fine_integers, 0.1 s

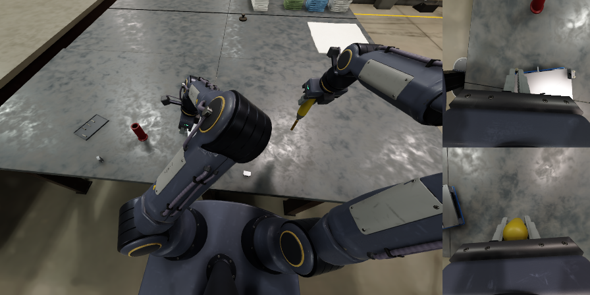R 521 -259 263, 38 7 -92, 16 -99 -1, 34. L 434 213 139, -7 39 -92, 99 9 -4, 6. Base. Camera 40 6 692, 51 6 -86, 11 -99 0
52124,-25852,26327,-30320,-2364,-6073,3420,43435,21317,13875,-18917,-20569,-3461,605,0,0,0

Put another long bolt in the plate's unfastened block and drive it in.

52097,-25833,26434,-30327,-2371,-6070,37,43109,18129,12647,-17297,-20169,-4250,27,-1,4,-1
